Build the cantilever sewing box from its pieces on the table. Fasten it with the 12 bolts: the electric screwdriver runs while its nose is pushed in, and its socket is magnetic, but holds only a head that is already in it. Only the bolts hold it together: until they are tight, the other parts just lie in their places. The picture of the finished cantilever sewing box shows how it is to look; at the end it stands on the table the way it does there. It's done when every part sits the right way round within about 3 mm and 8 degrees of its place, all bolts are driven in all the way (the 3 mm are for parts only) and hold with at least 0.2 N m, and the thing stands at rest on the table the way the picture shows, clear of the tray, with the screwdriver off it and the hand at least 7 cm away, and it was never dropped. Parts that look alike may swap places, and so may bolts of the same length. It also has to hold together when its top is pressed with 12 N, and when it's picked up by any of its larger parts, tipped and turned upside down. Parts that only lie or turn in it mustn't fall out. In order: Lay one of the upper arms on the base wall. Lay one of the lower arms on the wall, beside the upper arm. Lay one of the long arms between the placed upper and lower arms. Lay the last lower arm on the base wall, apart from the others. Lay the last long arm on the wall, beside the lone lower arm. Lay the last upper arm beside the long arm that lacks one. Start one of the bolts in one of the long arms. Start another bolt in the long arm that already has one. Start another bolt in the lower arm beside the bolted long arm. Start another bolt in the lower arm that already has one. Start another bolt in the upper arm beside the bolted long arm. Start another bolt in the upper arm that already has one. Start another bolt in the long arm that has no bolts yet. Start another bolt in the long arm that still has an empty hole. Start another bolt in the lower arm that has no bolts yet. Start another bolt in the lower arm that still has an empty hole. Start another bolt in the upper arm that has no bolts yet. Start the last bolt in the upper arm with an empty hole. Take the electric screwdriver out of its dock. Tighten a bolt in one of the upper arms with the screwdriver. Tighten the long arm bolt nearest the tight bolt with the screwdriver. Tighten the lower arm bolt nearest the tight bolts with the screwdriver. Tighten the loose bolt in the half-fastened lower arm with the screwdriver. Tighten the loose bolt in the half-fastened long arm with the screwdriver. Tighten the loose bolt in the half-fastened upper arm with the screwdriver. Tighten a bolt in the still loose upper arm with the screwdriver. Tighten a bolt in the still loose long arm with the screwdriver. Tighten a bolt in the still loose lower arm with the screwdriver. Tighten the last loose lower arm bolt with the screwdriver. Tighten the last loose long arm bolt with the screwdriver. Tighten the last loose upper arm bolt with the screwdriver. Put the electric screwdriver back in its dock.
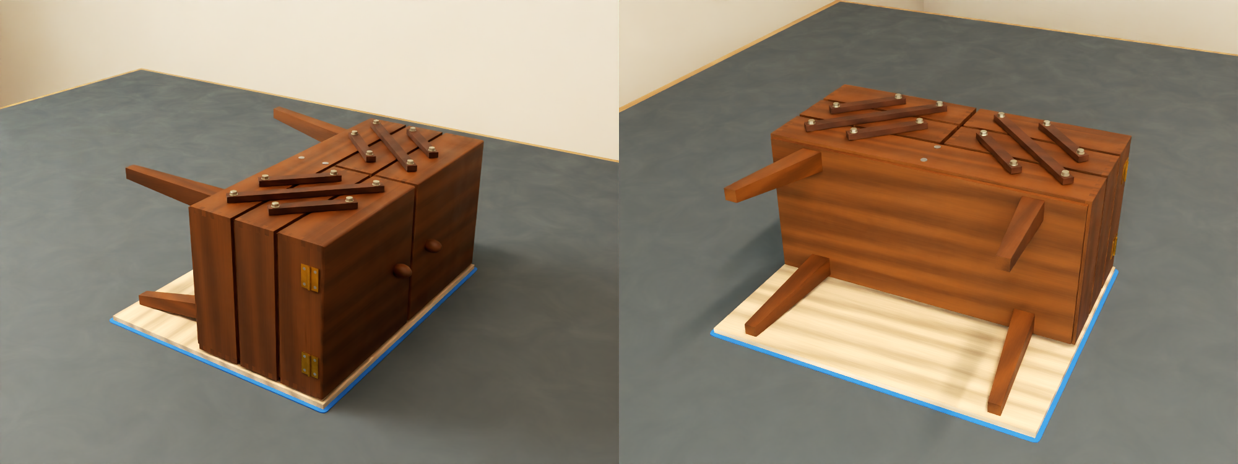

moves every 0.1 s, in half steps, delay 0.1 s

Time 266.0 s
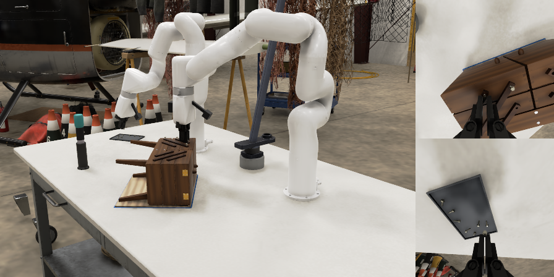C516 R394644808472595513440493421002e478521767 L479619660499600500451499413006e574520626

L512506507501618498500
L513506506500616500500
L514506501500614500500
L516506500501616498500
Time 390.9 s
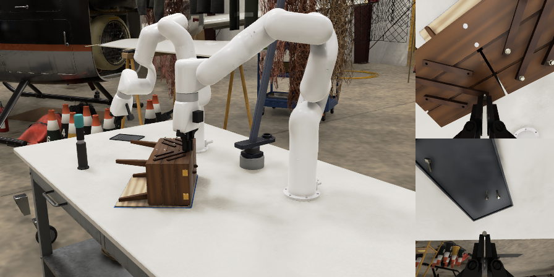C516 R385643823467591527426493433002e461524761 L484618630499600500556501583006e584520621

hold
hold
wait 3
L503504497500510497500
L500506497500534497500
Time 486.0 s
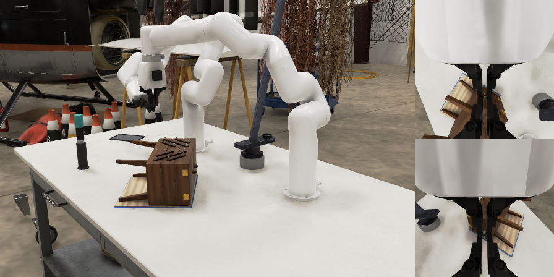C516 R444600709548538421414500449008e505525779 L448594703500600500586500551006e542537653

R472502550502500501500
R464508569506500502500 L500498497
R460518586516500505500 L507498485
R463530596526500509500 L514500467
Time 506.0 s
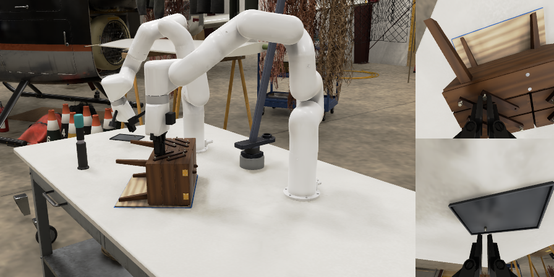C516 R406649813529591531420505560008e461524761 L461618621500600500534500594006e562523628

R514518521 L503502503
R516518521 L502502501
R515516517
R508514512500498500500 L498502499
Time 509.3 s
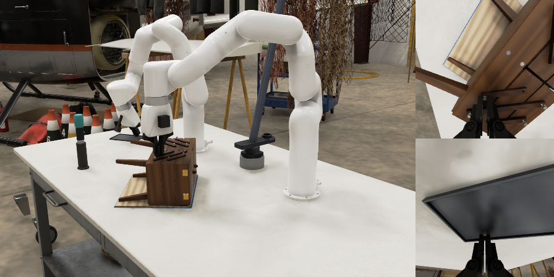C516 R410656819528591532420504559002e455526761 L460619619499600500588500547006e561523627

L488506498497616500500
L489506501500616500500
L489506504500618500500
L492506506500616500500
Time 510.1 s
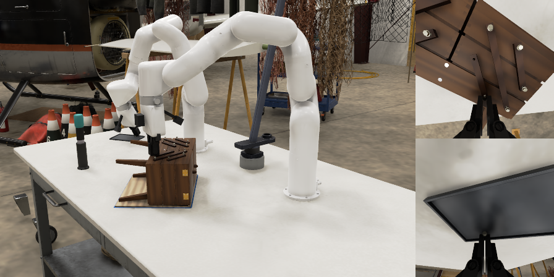C516 R411656819529591531420505559002e455526762 L456619621499600500537500407006e557524627

R502454501 L503506513501616498500
R502452501 L506506512501616498500
R500460500 L507506511501614498500
R498470499 L511506509501614498500
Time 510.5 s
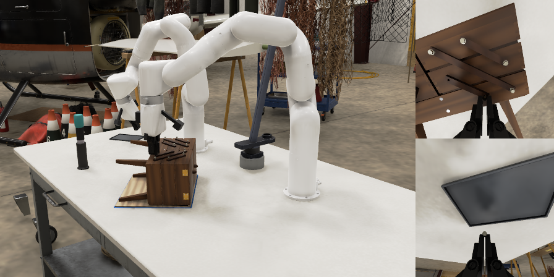C516 R411647819528591531419505559002e464523763 L456619623499600500455499411006e557524627

R498482499 L512506507501614498500
R500490500 L513506506501614498500
L513506503500618497500
L514506501498616499500
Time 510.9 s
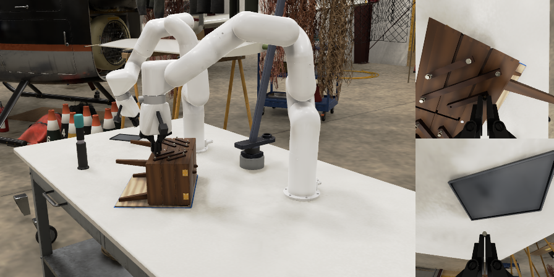C516 R411644818529591531419505559002e468522764 L458619625499600500404499474006e559523626

L513506497501614498500
L511504496501596498500
L505500497500556497500
L501498498498526499500
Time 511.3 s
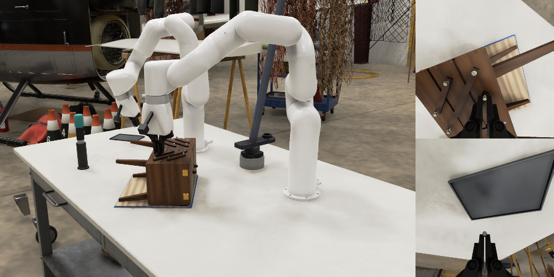C516 R411644818529591531420505559002e468522764 L460619624499600501410499544006e561523626

L498496499
L498494499500502500500
hold
hold
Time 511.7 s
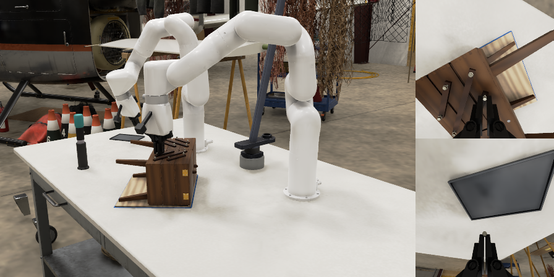C516 R411644818529591531420505559002e468522764 L460619624500600500414500550006e561523626

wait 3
L500498500
L500502500499504502500
L501502498500524500500
L504502495500544500500
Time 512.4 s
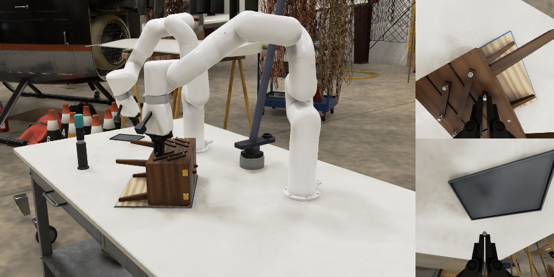C516 R411644818529591531420505559002e468522764 L460619624500600500415500552006e561523626

L504504495500556500500
L504504495499558502500
L504502495500558500500
L504502495500554500515
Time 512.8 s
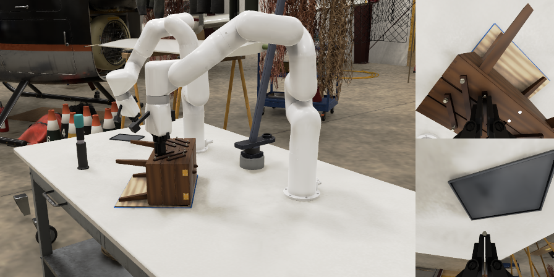C516 R411644818529591531420505559002e468522764 L461619624499600500442499582006e562523626

L503502497498534499506
hold
hold
hold
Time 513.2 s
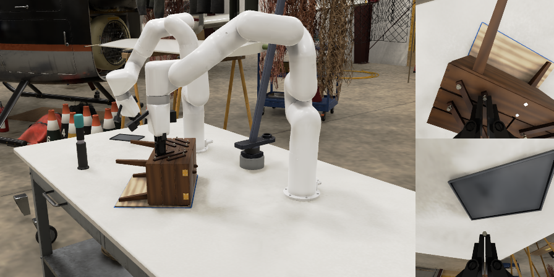C516 R411644818529591531420505559002e468522764 L461619623500600500460500592006e562522626

hold
L500500500
hold
hold
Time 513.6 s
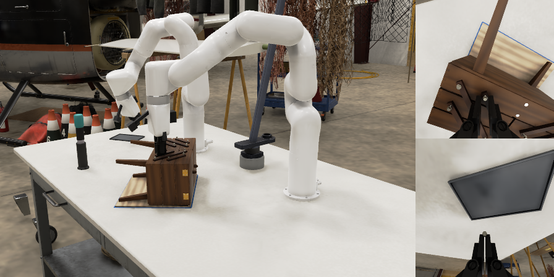C516 R411644818529591531420505559002e468522764 L461619623500600500460500591012e562522625

hold
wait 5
R498498499497498500500 L500496500
R501494493491496498500 L500482500500498500500
R503486484482490493500 L498470506500488500500
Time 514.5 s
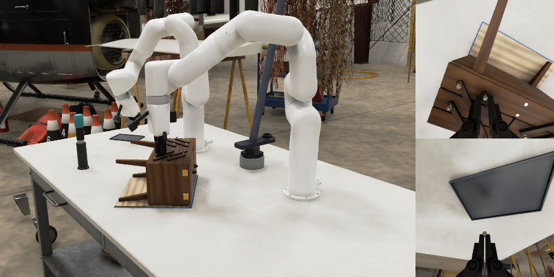C516 R411643818528591530419506558002e468522764 L461618623500600500459500591012e562522625

R506478474469482490500 L496466520500460500500
R508472465459476487500 L495472537500432500500
R510466462450472488500 L492476551500412500500
R513462456446470490500 L490480556500400500500
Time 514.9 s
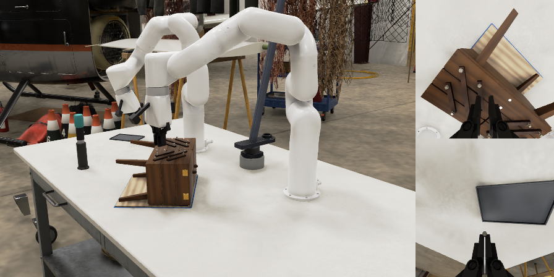C516 R412639812532594513413524543002e471521765 L460612628500600500431500572012e563522626

R514460457444468493500 L492480561500396500500
R512458453443468494500 L491478555500396500500
R512456450441468496500 L491478555500394500500
R513456446442470499500 L490480556500396500500
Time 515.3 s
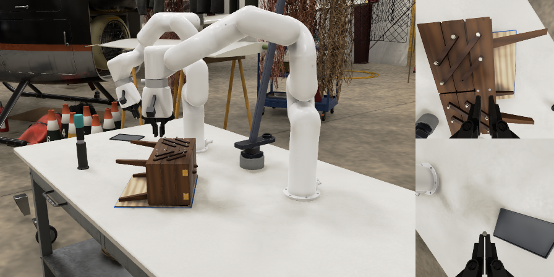C516 R414630803536592484408538509002e473521766 L458607640500600500400500505012e562522628

R514454442442472502500 L490478559500396500500
R515452437442472504500 L492478558500396500500
R520452428440472508500 L492478558500394500500
R520452421440476510500 L490480559500396500500
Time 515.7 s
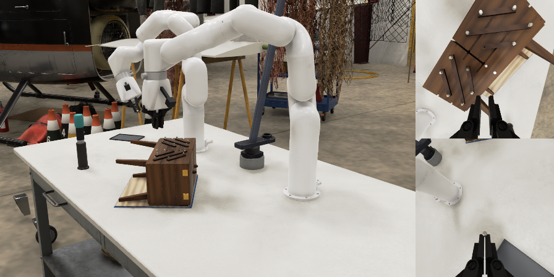C516 R417620790540581457409531474002e472521767 L456603652499600500425500434012e560523630

R522452412444478511500 L491480555500394500500
R523454405451482512500 L493478556500396500500
R524458401461486510500 L490478556500396500500
R524464398468490508500 L488480560500394500500
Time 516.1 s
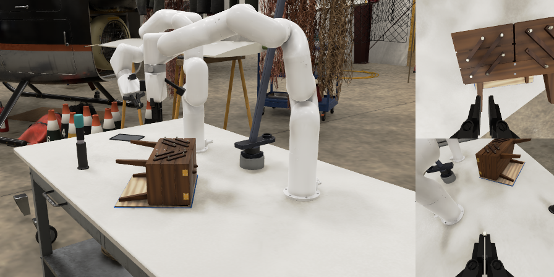C516 R422611772541565436412509453002e476521767 L455598664500600500491500400012e557524632

R524470398481494505500 L489478558500396500500
R525476399490498502500 L490478556500396500500
R527478401496500502500 L493480556500396500500
R532482397 L492482558500394500500
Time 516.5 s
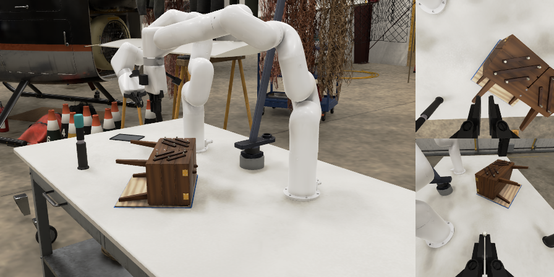C516 R427605750542558430414500448002e489521769 L452594676500600500563500422012e552527636

R528482402 L492482558500398500500e482514532
R530484400 L490482556500396500500
R528488409 L489480561500396500500
R530494419 L486482558500398500500
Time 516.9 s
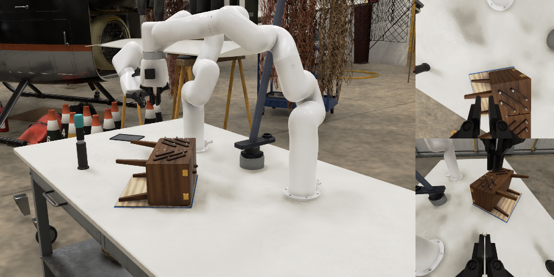C516 R433601729542558430414500448002e503523772 L451590689500600500599500487012e548530642

R535494425 L484484561500406500500
R536494431 L481486564500422500500
R530496444 L480498553500454500500
R523498459 L480504540500480500500
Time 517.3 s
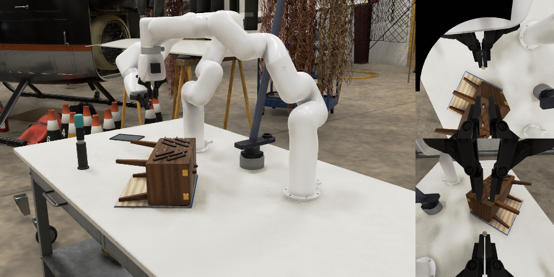C516 R440600714542558430414500448002e511526774 L447587702500600500588500547012e541537650

R515500476 L485504524
R510500488 L491502514
hold
hold
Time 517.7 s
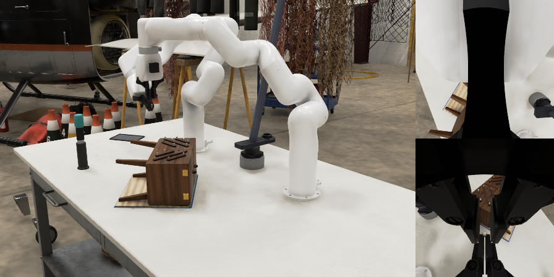C516 R443600709542557430414500449002e514528775 L445587706500600500586500551012e535543655

hold
hold
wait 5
L501506496
L505514491
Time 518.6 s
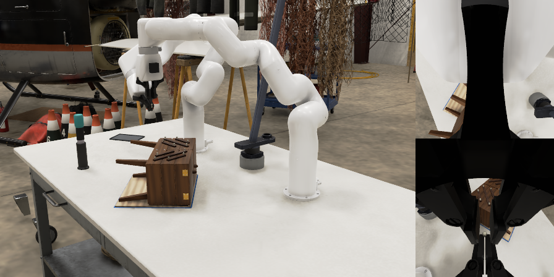C516 R443600709542557430414500449002e515528775 L445587706500600500586500551012e535543655

L509520486
L510522485
L509518489
L506514492
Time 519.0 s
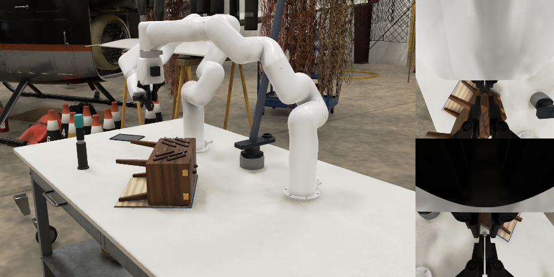C516 R443600709542557430414500449002e515528775 L446591704500600500586500551012e538539652

L503510497
L500508497
L498508499
L500506500
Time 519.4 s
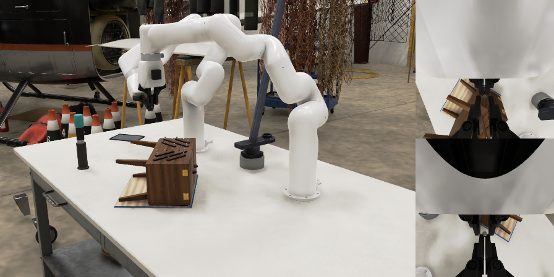C516 R443600709542557430414500449002e515528775 L447593703500600500586500551012e540538652

hold
hold
hold
L500502500500500500488
hold
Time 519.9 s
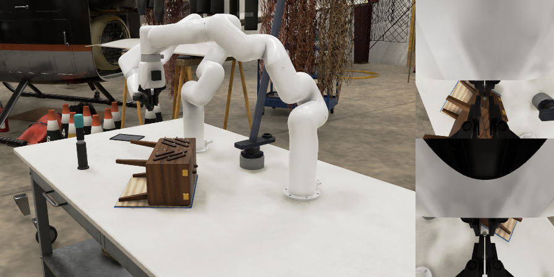C516 R443600709542557430414500449002e515528775 L447594703500600500586500551012e540538651

hold
L500500500
hold
hold
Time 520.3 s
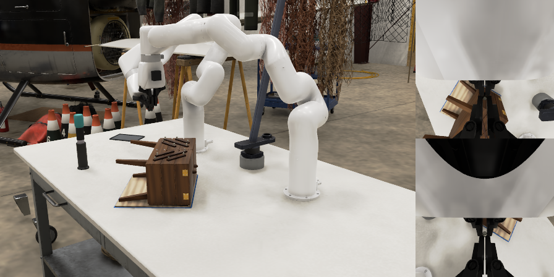C516 R443600709542558430414500449002e515528775 L447594703500600500586500551006e540538651

hold
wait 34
R501500498500500500514
R501500498500500500503
R498500506
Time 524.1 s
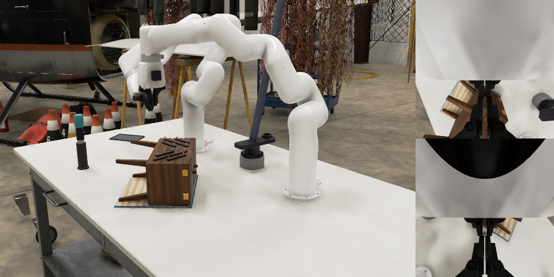C516 R443600709542558430414500449005e515528775 L447594703500600500586500551006e540538651

R489500520
R472500537
R457498553504500501500
R435492548509500505540 L504500493
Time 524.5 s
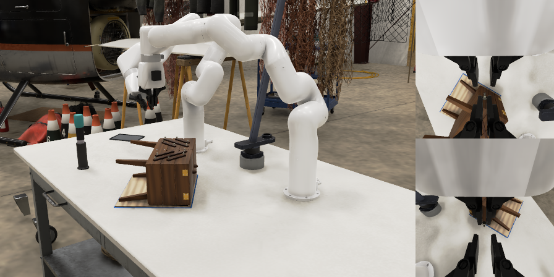C516 R440600714542558430414500449020e513527775 L447594703500600500586500551006e540538651

R412486526518500510500 L511500480
R399484497525500513500 L516498459
R394478475530500517500 L522498432
R397476465530500517500 L527498413
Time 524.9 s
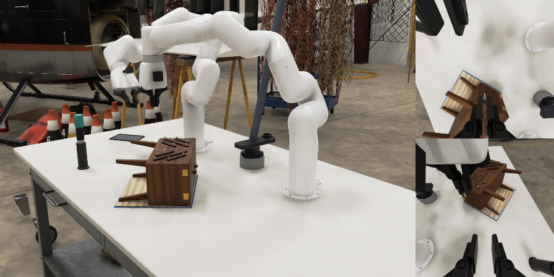C516 R421597719537570438414501450027e501523770 L449594697500600500586500551006e543535649

R398476463530502517500 L530500406
R398478466530502517500 L533502406
R398476466529502518500 L532502400
R394476468529502518500 L534502398500498500500
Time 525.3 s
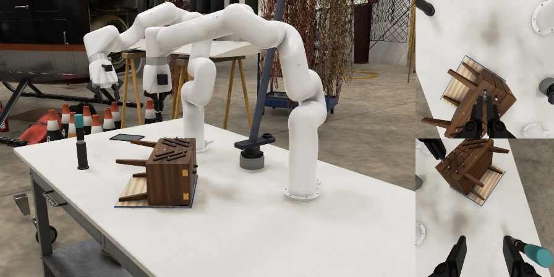C516 R399592712527585455413502450061e486520764 L456595677500600500586500551006e554526639

R395476471529502518500 L532502400500494500500
R405486471527502517500 L533508403498488499500
R415500475524502515500 L532512400498480499500
R441522483517502511500 L531522404500468500500
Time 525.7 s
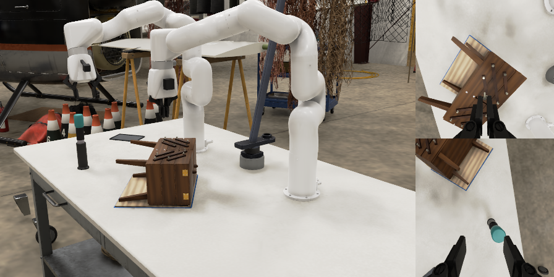C516 R378588706516595473412501452060e471521756 L463596656500600500583500556006e565522631

R472538493 L529534410500454500500
R491536498 L526546418498444499500
R500530500502500501500 L519548433500444500500
R500514500 L514546452500454500500
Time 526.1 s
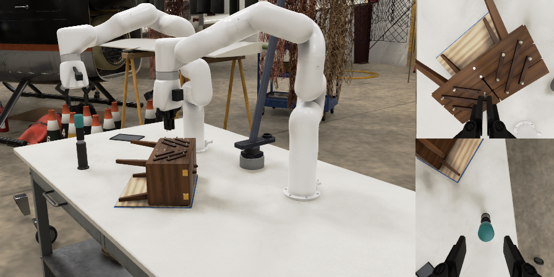C516 R372594704513597479412501452060e465523752 L468603638500600500559500581006e572521626

L507542472499472502500
L503536487498486499500
L499524494
L498512499
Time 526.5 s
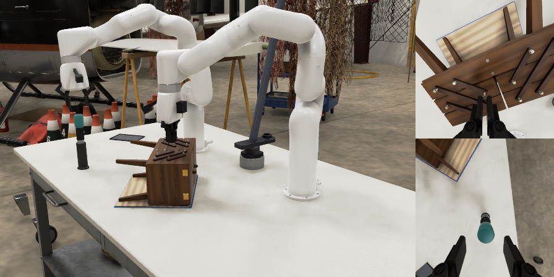C516 R372596704512597479412500452060e465523752 L470612632500600500543500590006e572521625

hold
hold
hold
hold
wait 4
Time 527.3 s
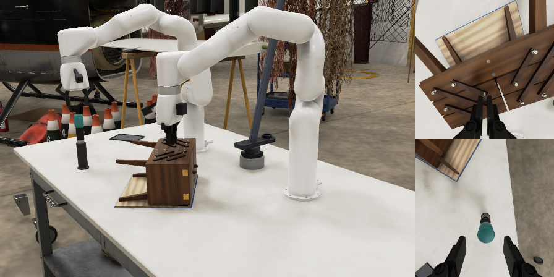C516 R372596704512597479412500452060e465523752 L470613633500600500543500590006e572521625

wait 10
R498512499 L504502498
R498526496 L511506493
R501544496 L516510490
R501552496 L518512491
R500550497 L512512494
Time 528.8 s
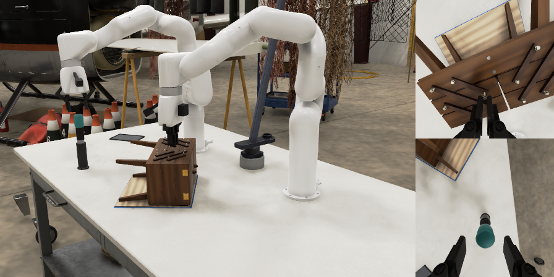C516 R372601704512597479412501452060e464523751 L472614631500600500543500590006e573520625

R500546497 L507512495
R500534497 L501510498
R500526500 L497508500
R500518500 L497506503
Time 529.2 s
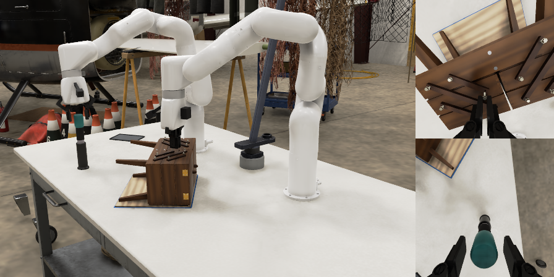C516 R372610703512597479412501452060e462524750 L473616630500600500543500590006e574520625

R498512499 L496502502
R500508500
L500500497
L501498498
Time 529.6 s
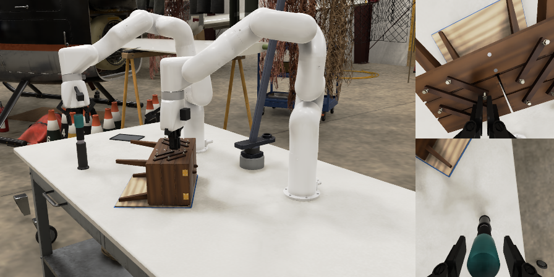C516 R372613703512597479412501452060e462524750 L473617631500600500543500590006e573520625

L503498500
L502500501
L499502504
L497502503
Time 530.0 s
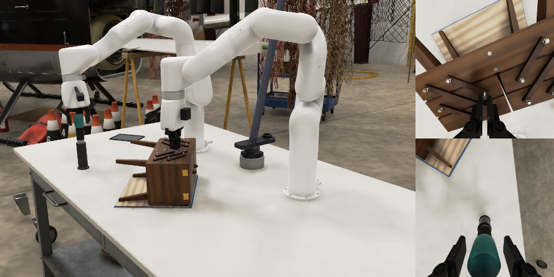C516 R372613703512597479412500452060e462524750 L473617631500600500543500590006e574520625

L497500500
L498500499
L501502498
L501504498
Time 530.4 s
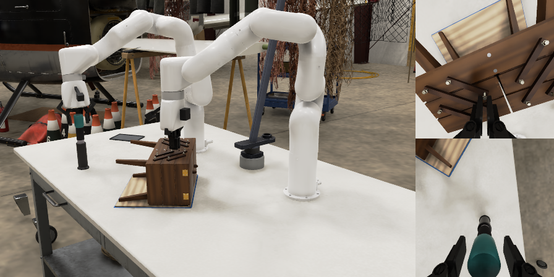C516 R372613703512597479412500452060e462524750 L473617631500600500543500590006e573520625

L500504500
hold
L502502501
R500500500500500500460
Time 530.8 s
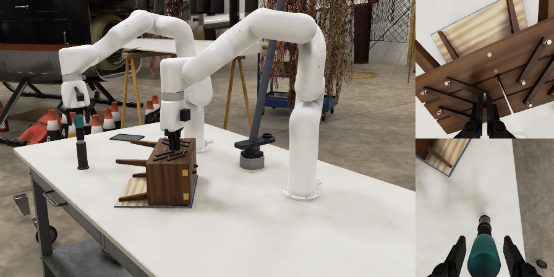C516 R372613703512597479412500452060e462524750 L473618631500600500543500590006e573521625

R500500500500500500460
R500500500500500500460
R500500500500500500460
R500500500500500500460
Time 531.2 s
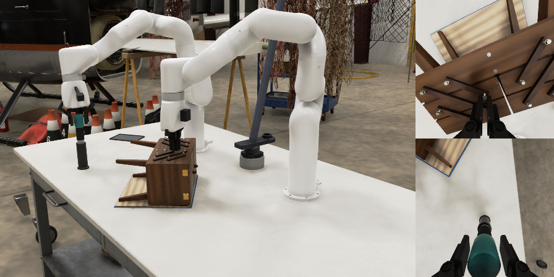C516 R372613703512597479412500452045e462524750 L473618631500600500543500590006e573520625

R500500500500500500490
R500500500500500500490
R500500500500500500490
hold
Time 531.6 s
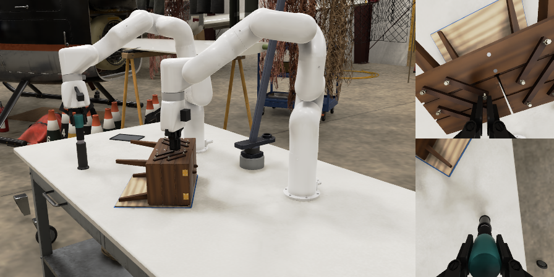C516 R372613703512597479412501452037e462524750 L473618631500600500543500590006e573520625

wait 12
L500502500
L500504500
L500506500
hold
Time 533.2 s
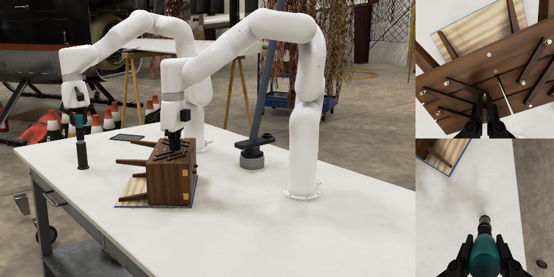C516 R372613703512597479412501452037e462524750 L473618631500600500543500590006e573521625

L498500499
hold
L501500498
L500500500
L499502502
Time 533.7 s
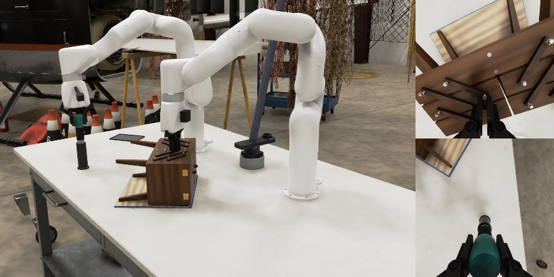C516 R372613703512597479412501452037e462524750 L473618631500600500543500590006e573521625

hold
L501500498
hold
L503502500
